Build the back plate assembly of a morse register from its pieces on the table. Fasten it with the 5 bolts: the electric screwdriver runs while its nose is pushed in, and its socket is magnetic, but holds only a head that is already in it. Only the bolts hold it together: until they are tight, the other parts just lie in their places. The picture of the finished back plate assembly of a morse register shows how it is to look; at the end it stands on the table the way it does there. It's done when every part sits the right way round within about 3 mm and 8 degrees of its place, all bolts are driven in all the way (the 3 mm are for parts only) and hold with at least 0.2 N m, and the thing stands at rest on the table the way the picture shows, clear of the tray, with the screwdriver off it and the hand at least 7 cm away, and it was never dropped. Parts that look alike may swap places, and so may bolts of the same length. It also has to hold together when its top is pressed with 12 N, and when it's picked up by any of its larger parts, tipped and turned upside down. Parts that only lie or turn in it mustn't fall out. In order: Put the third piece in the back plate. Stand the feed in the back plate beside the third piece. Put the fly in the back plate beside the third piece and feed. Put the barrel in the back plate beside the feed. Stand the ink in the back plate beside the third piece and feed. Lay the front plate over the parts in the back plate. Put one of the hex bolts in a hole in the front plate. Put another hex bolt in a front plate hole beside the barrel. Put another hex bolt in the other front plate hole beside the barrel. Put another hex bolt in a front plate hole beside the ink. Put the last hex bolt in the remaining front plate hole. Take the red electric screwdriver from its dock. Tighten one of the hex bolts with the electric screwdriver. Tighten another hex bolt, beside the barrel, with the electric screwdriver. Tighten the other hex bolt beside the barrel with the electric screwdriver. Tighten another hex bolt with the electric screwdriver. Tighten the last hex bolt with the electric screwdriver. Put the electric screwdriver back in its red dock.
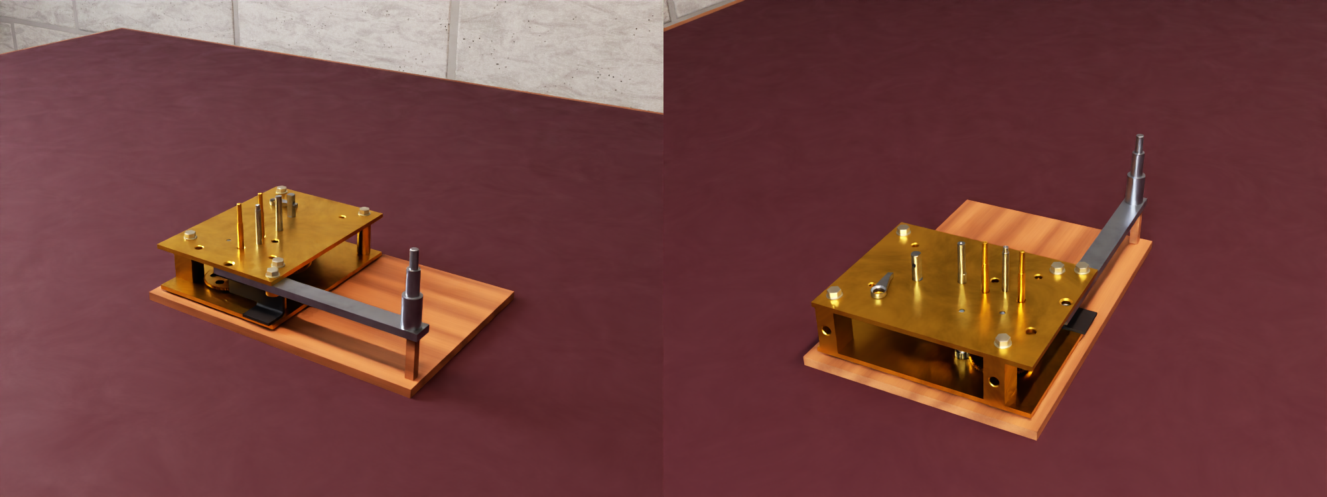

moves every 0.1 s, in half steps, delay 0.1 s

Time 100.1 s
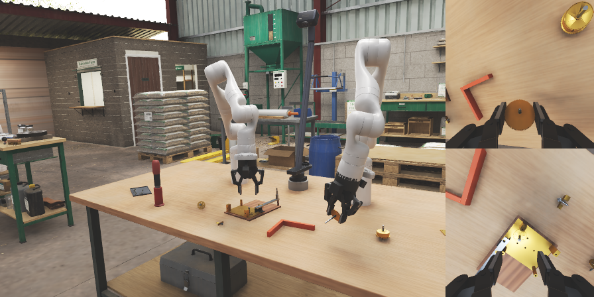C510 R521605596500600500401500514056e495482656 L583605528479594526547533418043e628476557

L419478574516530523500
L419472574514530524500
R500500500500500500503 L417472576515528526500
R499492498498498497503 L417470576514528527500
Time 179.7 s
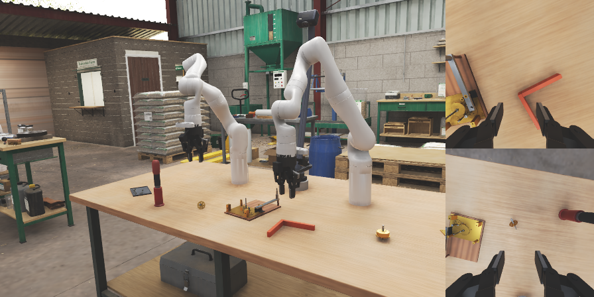C510 R466575631500600499414500551049e466469705 L559600571500600500552500415053e594466615

L592496443500472500500
L592496443500472500500
L592494443500470500497
L592494443499470498500e518496471
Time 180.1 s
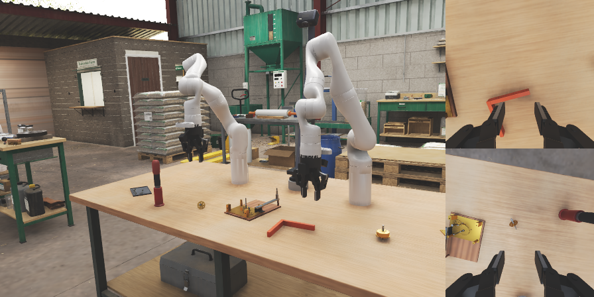C510 R466575631500600499414500551049e466469705 L578600559500600500569500427048e600463609

L594496444499472498500
L592500445500472500500
L591502441500472500500
L589502442502472499500
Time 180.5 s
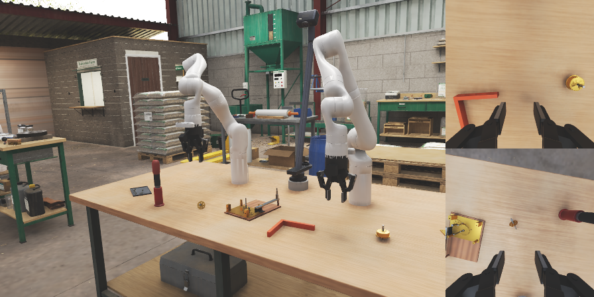C510 R466575631500600499414500551049e466469705 L600599545499600500584501446045e606463599

L589500442499472498496e502512450
L592500445499472498500
L590500449500474500500
L579502458500478500500
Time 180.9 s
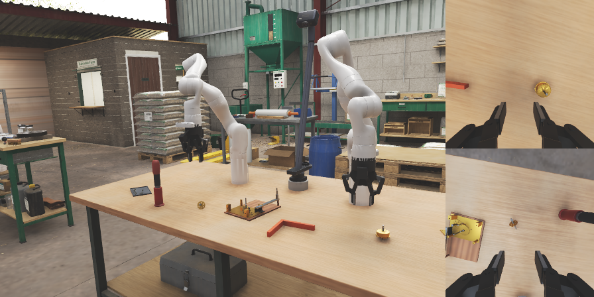C510 R466575631500600499414500551049e466469705 L619599534500600500593500464041e607465588

L561502467500482500500
L535500480500488500500
hold
hold
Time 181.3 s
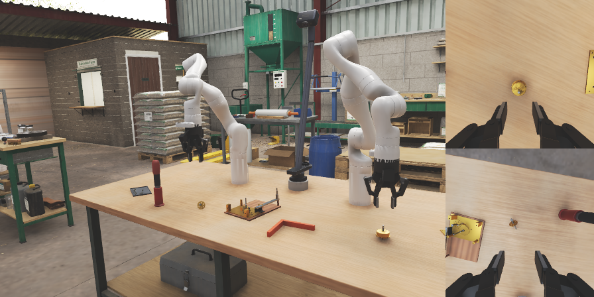C510 R466575631500600499414500551049e466469705 L630599528499600501597501475041e610467582

hold
hold
L500500500
hold
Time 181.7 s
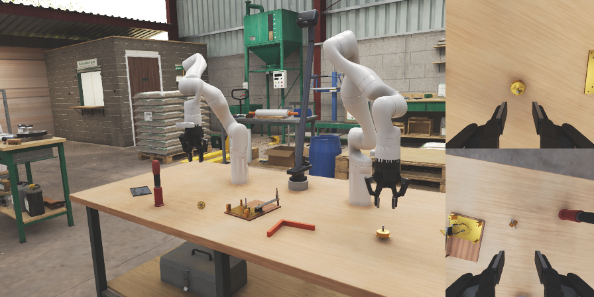C510 R466575631500600500414500551049e466469705 L630599528500600500597500474041e609467582

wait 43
L500502500500494500496
L497506500500482500500
L496512501500468500491
L496516501500454500500e467518490
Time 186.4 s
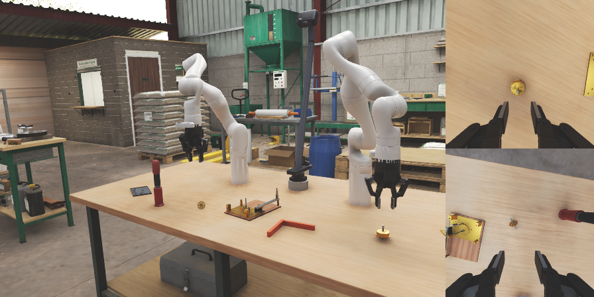C510 R466575631500600500414500551049e466469705 L629600528499600500599501483032e607468581

L497520500500446500494
L496522498500442500500
L498518497499446498497
L496512501500458500500
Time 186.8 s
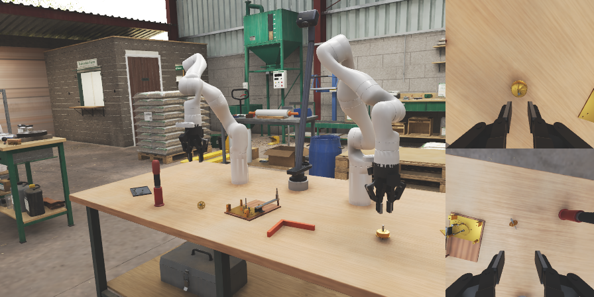C510 R466575631500600500414500551049e466469705 L629604527499600500598501522022e600472578

L498508501500472500500
L500504500500486500500
hold
hold
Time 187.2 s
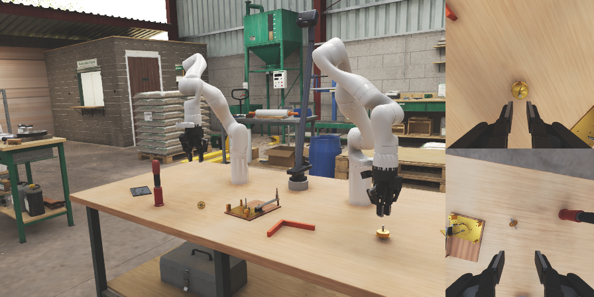C510 R466575631500600500414500551049e466469705 L628606528500600500592500539022e598474578

hold
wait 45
L500502500
L500512500
L500524500
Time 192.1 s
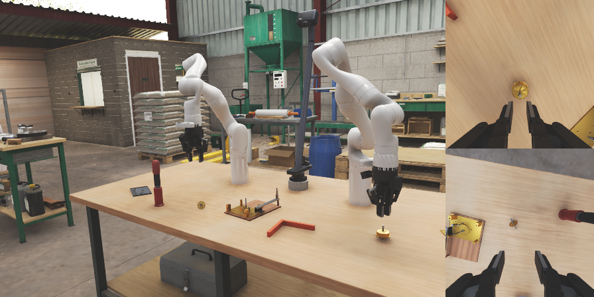C510 R466575631500600500414500551049e466469705 L628606527500600500592500539022e598474578

L502534499
L502538499
L502534499
L500526500500500500500
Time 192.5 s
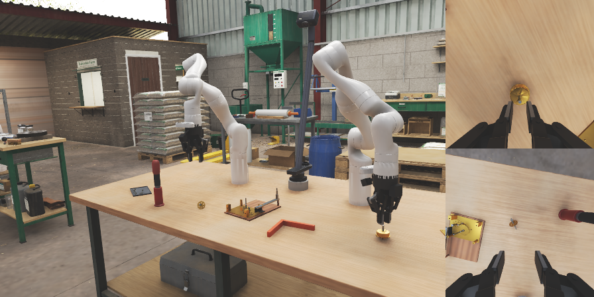C510 R466575631500600499414500551049e466469705 L629614527500600500592500539022e597478572

L499518498
L500514500
L500508500
hold
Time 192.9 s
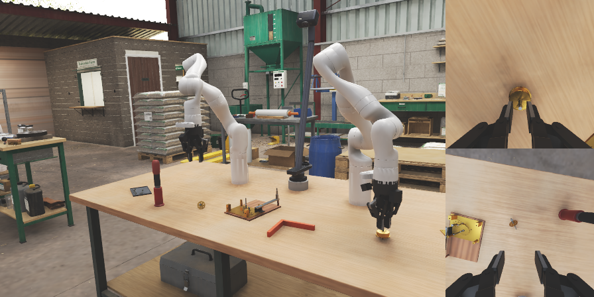C510 R466575631500600499414500551049e466469705 L629617527500600500592500539022e597479569

hold
L500498500500500500478
hold
hold
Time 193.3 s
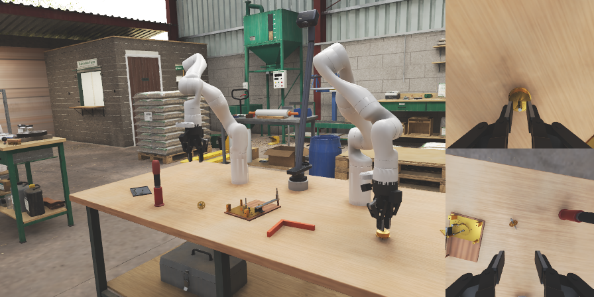C510 R466575631500600500414500551049e466469705 L629617527500600500592500539005e597479569

hold
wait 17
L500496500
L498480501
L494462502500504500500e498482532
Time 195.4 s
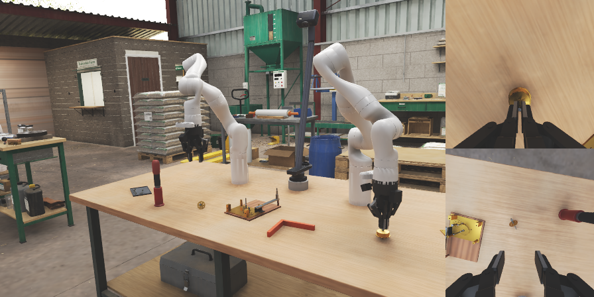C510 R466575631500600500414500551049e466469705 L628616527500600500592500539005e597478571

L486442508500514500500
L474438518502528499500
L454448529500546497500
L437464539500562497500
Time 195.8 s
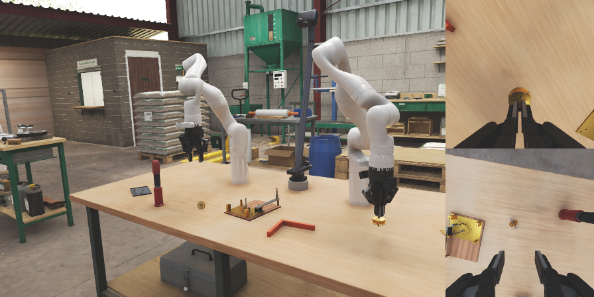C510 R466575631500600500414500551049e466469705 L623604531500600500598500520005e599471583

L432472546500570497500
L433474548500572497500e515472567
L431480552502572499500
L430488553502570499500
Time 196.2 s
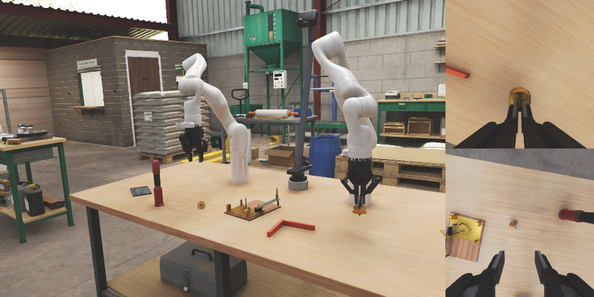C510 R466575631500600500414500551049e466469705 L609598541502600499595498469005e603464598

L431496552502570499500
L432500549500570497500
L432502549502570499500
L428502551503570498500e497498528
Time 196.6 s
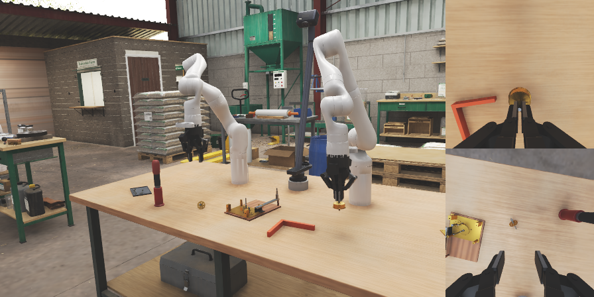C510 R466575631500600500414500551049e466469705 L595598551503600499567497426005e605462605

L426498551503570498500
L423496551503570498500
L426498551502570499500
L428502551502570499500
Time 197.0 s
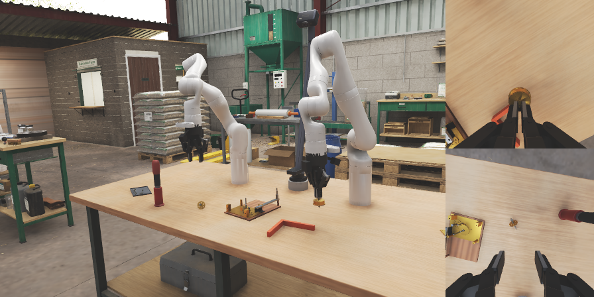C510 R466575631500600500414500551049e466469705 L579598562504600498522497402005e604462610

L430504550503570498500
L427500547503570498500
L427498547503570498500e476510511
L429498548503570498500
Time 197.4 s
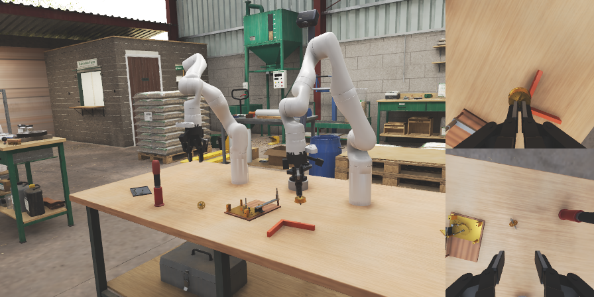C510 R466575631500600500414500551049e466469705 L564598572505600497470499405005e600463612

L430500550505570496500
L432500549505570496500
L432500549505570496500
L432500549505570496500
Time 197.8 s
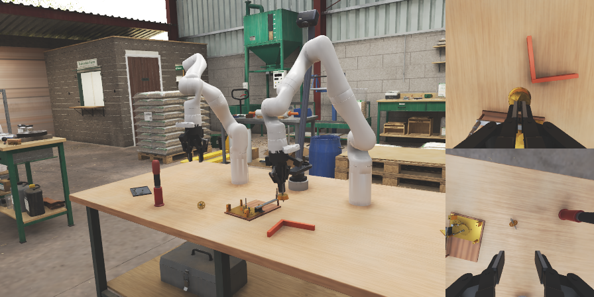C510 R466575631500600500414500551049e466469705 L551598581507600497431503427005e596465613

L430500550506568498500e467518506
L432502549506568498500
L432500549505570496500
L430498550505570496500
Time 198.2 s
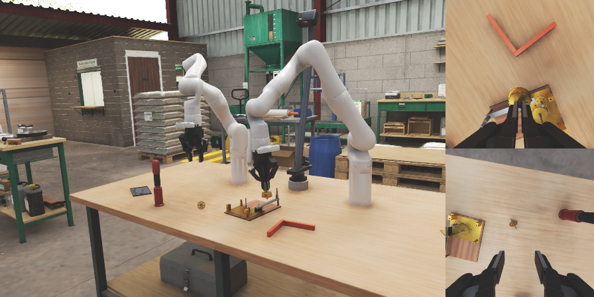C510 R466575631500600500414500551049e466469705 L536598591508600497405506470005e589469614

L425498554505570496500
L424500552505570496500
L424500552505570496500
L430502547506566495500
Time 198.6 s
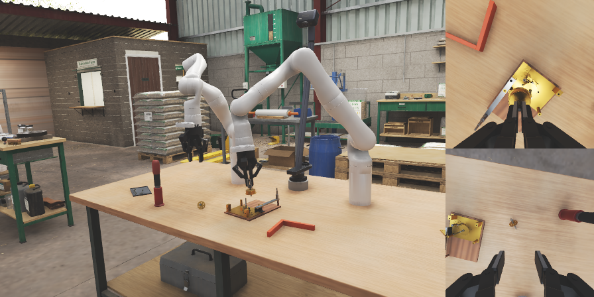C510 R466575631500600500414500551049e466469705 L519598604509600496404510528005e578477614

L443500537505554496500
L459500522503538498500e471526505
L477500510503520500500
hold
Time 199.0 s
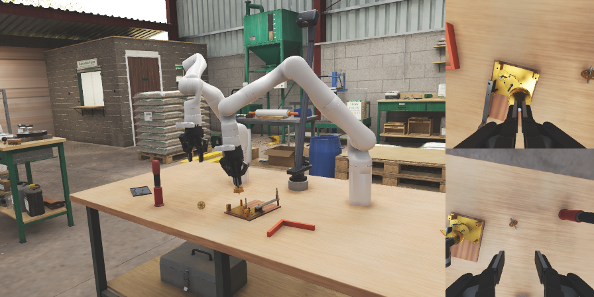C510 R466575631500600500414500551049e466469705 L510598609510599496417510555005e572482614

hold
hold
hold
hold
L500498500
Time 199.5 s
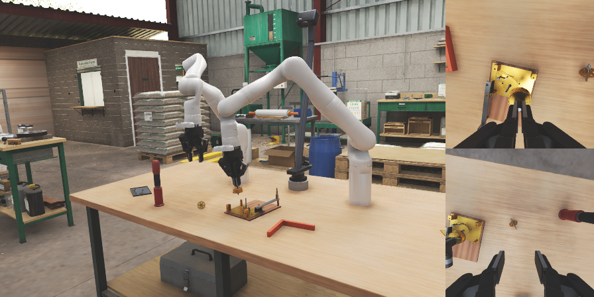C510 R466575631500600500414500551049e466469705 L510598609509599496417510555005e572482614

hold
hold
L500500500499500498500
hold
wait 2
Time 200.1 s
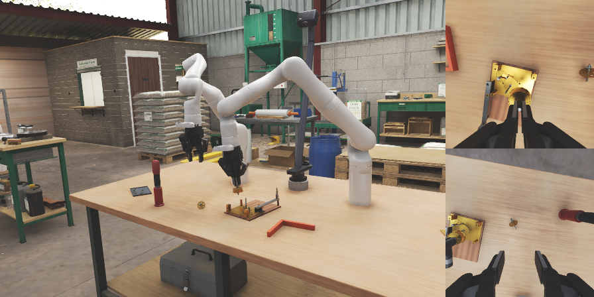C510 R466575631500600500414500551049e466469705 L510598609510599496417511555005e571483614

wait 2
L500508500
L499522498
L502542499500498500500
L505558496
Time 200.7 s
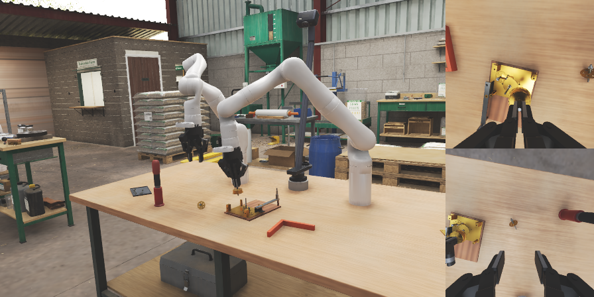C510 R466575631500600500414500551049e466469705 L509600609510599496417511555005e571483614

L508558497
L505544496
L504528499
L504520499
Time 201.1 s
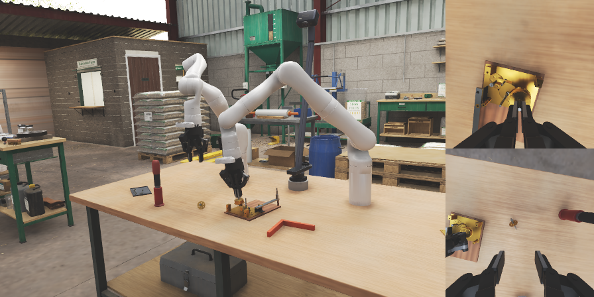C510 R466575631500600499414500551049e466469705 L510612608510599496417511554005e567487613

L504514499
hold
hold
hold
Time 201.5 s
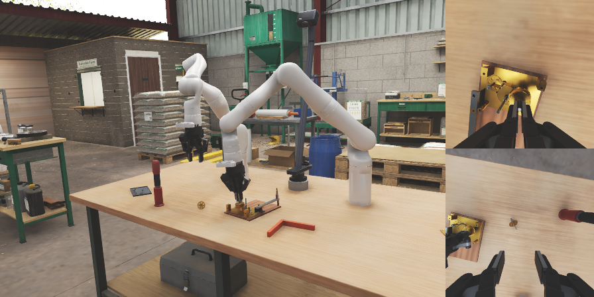C510 R466575631500600500414500551049e466469705 L511614608510599496417511554005e566488613

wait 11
L497502500
L497504500500502500500
L499504498502508499500
L502504499502516499500
L502504499502522499500
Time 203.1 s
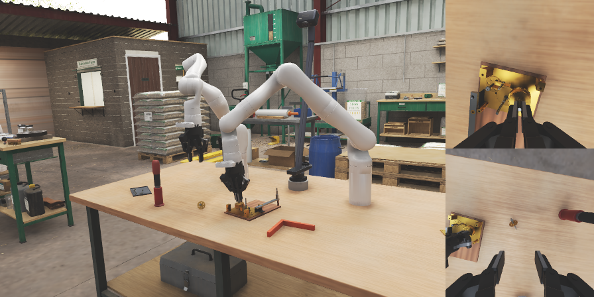C510 R466575631500600500414500551049e466469705 L511614608510599496419511558005e566488612

L502506499502522499500
L502506499502518499500
L504506499502514499500
hold
